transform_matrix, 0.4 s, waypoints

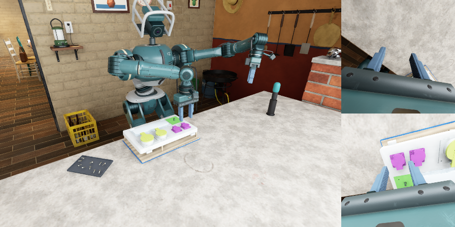R 528 -124 114, 0 1 -100, 0 -100 -1, 46. L 567 287 230, 2 -15 -99, 62 -77 13, 57. Base. Camera 1170 -657 530, -74 51 -43, 57 82 -1
right matrix: 1.000 -0.003 0.001 0.528 -0.003 -1.000 0.015 -0.124 0.001 -0.015 -1.000 0.114; gripper: 0.046
left matrix: 0.784 0.620 0.024 0.567 0.616 -0.773 -0.152 0.287 -0.076 0.134 -0.988 0.230; gripper: 0.057
base: 0.000 0.000 0.000

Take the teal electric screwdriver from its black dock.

right matrix: 1.000 -0.003 0.000 0.528 -0.003 -1.000 0.014 -0.124 0.000 -0.014 -1.000 0.114
left matrix: 0.845 0.447 0.293 0.607 0.425 -0.895 0.138 0.442 0.324 0.008 -0.946 0.221; gripper: 0.054
